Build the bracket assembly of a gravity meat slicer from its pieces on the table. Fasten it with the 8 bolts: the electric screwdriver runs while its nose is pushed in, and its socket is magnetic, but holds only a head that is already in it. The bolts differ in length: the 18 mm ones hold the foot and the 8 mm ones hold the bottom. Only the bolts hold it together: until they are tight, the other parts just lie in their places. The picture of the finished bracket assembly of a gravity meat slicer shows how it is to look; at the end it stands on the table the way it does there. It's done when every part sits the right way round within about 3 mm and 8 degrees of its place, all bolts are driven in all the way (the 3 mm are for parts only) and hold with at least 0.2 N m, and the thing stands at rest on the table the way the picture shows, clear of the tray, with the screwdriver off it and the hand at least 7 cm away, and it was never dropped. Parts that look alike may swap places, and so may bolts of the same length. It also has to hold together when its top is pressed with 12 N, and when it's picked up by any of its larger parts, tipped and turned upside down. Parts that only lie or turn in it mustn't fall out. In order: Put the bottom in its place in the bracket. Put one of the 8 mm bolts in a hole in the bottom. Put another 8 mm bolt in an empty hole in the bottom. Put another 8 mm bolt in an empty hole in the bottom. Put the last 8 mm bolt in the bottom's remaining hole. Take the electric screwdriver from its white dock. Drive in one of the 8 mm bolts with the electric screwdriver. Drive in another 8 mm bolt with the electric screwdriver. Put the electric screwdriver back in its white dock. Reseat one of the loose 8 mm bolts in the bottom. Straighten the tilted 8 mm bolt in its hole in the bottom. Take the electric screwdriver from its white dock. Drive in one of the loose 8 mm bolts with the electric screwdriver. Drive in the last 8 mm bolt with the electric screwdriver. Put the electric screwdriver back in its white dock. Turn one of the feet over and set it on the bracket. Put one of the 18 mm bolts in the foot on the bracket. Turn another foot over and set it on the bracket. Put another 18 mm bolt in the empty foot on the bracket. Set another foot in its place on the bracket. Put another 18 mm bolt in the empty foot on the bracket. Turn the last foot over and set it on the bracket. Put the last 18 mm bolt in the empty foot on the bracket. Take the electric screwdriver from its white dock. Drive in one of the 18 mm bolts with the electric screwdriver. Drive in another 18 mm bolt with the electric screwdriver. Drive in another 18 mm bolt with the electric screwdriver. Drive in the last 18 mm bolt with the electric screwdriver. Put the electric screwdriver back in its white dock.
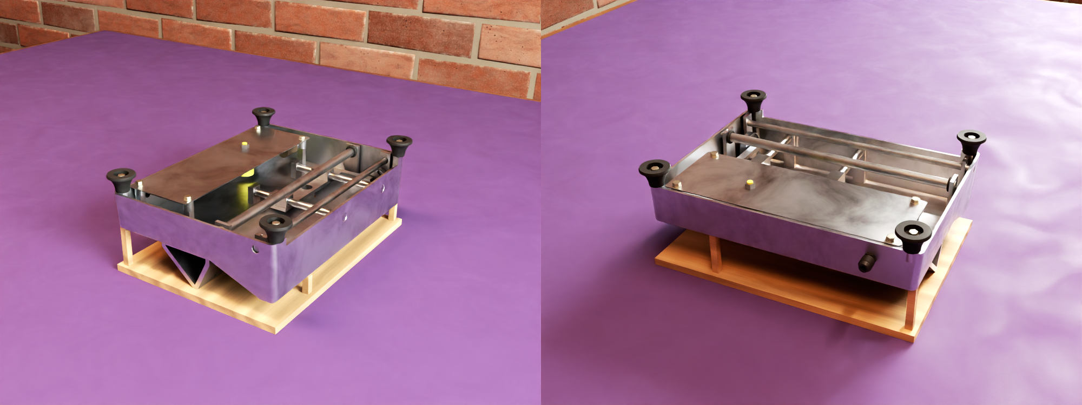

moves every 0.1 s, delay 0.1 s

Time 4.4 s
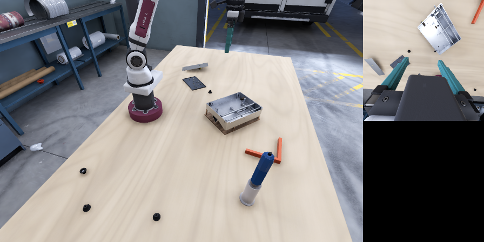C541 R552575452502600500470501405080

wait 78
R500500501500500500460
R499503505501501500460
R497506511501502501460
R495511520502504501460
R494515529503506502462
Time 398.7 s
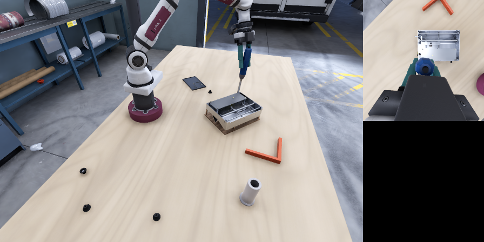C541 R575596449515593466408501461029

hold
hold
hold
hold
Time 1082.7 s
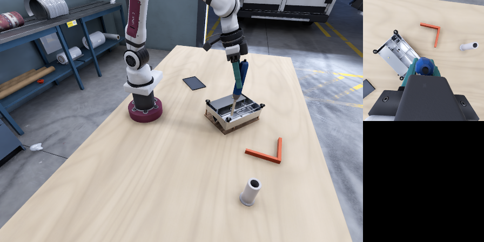C541 R554587395534594490470500405029

R500501500
hold
R499500500
hold
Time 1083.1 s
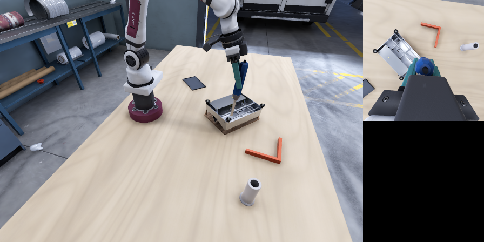C541 R554587395534594490471500404029

hold
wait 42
R499502501
R498504502
R498505503
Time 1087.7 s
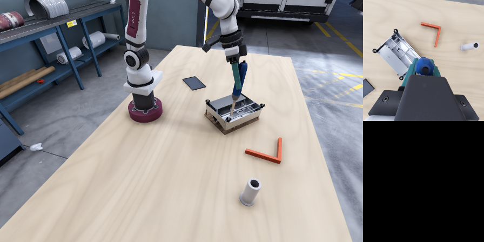C541 R554588395534594490471500404029

R498505503
R498504503
R498503502
R499502501
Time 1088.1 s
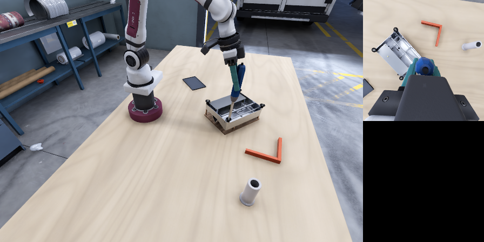C541 R553590396534594490471500404029

R499501501
hold
R500499500
hold
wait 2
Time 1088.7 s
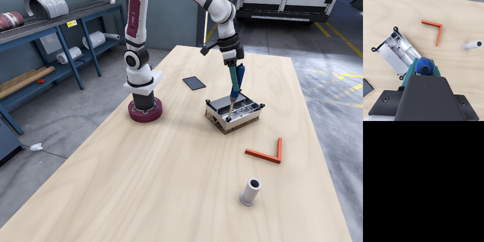C541 R553591396534594490471500404029

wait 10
R500500500
R500502500
hold
R499501500
hold
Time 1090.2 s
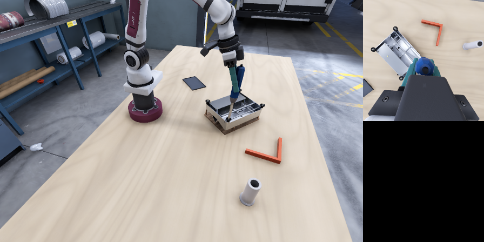C541 R553592396534594490471500404029

R500501500
hold
R500500500
hold
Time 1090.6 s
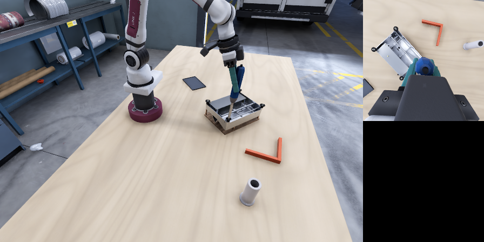C541 R553592396534594490471501404029

hold
hold
hold
hold
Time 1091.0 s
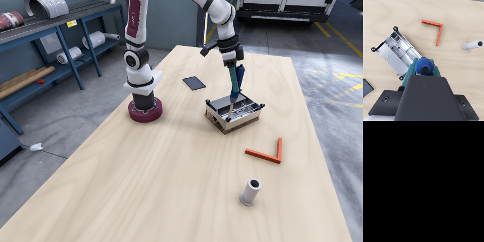C541 R553592396534594490471501404029

hold
hold
hold
hold
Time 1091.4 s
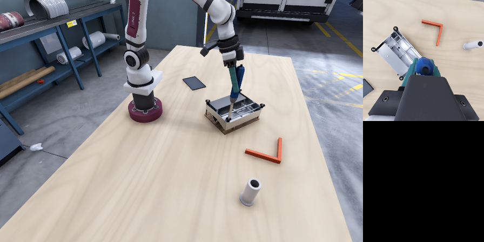C541 R553592396534594490471501404029

hold
hold
hold
hold
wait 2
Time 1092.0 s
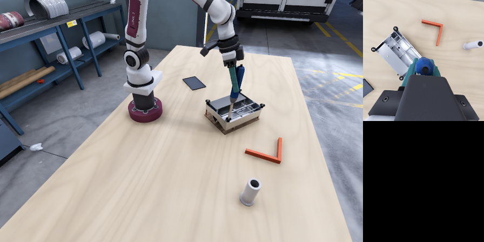C541 R553592396534594490471501404029

hold
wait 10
R500501499500505500500
R499500499500513500500
R499500498499518500500
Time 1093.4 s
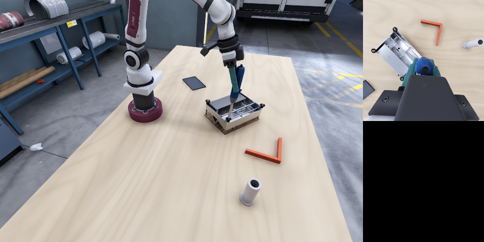C541 R553592396533594488463501407029

R500500498499520500500
R500500499500520500500
R500500499500520499500
R500500499500519500500
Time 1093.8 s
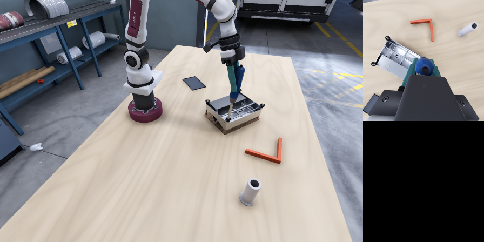C541 R553592396528594480440500420029

R500499499500519500500
R500499499500520500500
R499500499500520499500
R499500500500519499500
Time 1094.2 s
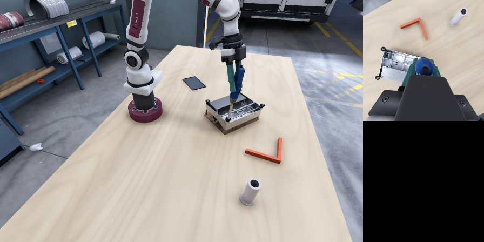C541 R553592395521594472420500440029

R499501500500519500500
R500500500500520500500
R500500500500520500500
R500500500500519499500
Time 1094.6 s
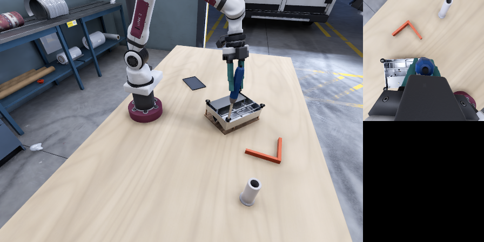C541 R552592395513594467406500465029

R499500500501519499500
R499501500501514500500
R500500500500507500500
hold
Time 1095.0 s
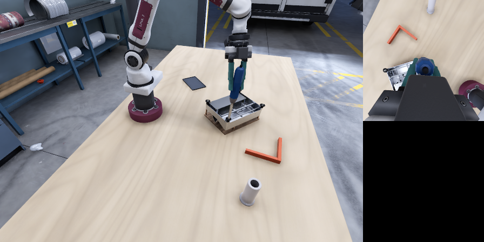C541 R552592395505594466401501488029

hold
hold
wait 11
R500500500500499500500
R500500500500493500500
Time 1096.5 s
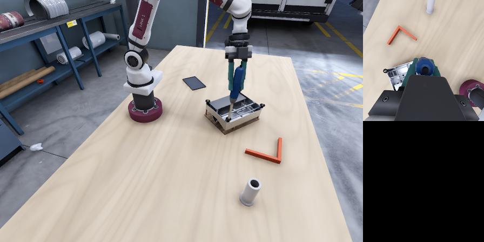C541 R552592395505594465401501488029

R500500499500485500500
R501500499500481500500
R501500500500481500500
R501500501500481500500
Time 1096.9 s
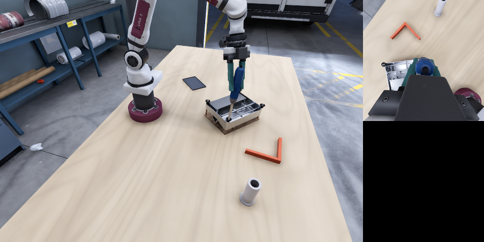C541 R552592395512594467405501467029

R500500500500480501500
R500500500500480501500
R500500500500481500500
R500500501500481500500
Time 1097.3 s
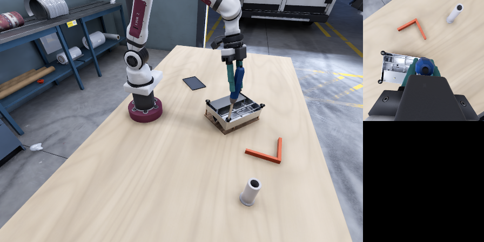C541 R553592395521594472419501442029

R500500501500480500500
R501500501500480501500
R501500500500481501500
R500500500499481500500
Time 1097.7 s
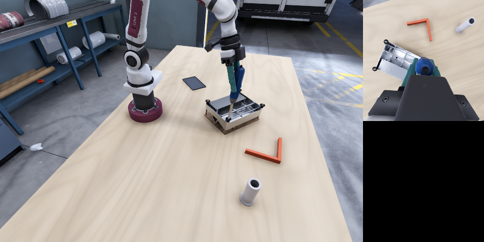C541 R553592395528594479439501421029

R500500500499480500500
R500500501499480500500
R500500501500482500500
R500500500500488500500
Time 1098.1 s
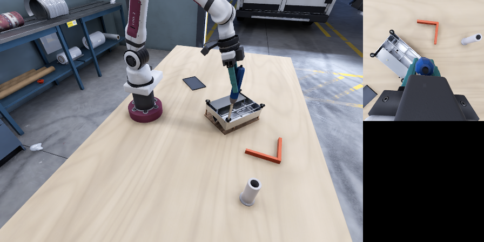C541 R553592396534594488466501406029

hold
hold
hold
hold
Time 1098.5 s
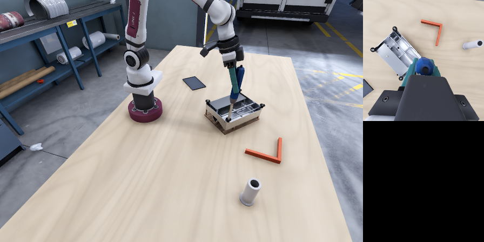C541 R553592396534594490470501405029

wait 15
R500499500
R500498500
hold
R500498500
